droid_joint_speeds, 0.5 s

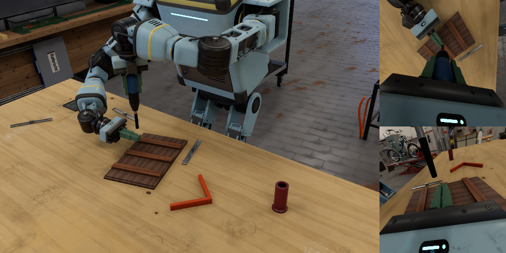R joints 62 29 -72 69 -34 63 -109, 435 -21 83, -26 96 -13, 97 26 0, 2. L joints 106 10 -82 96 88 -98 -39, 426 -22 267, -1 0 -100, -82 57 1, 35. Torso joints 467. Base. Camera 1262 930 836, -66 -56 -50, -63 78 -3

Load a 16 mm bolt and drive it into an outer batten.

[0.00, 0.06, 0.01, 0.09, 0.00, -0.02, 0.03, 1.00, 0.00, 0.00, 0.00, 0.00, 0.00, 0.00, 0.00, 1.00, 0.000, 0.000, 0.000, 0.000]
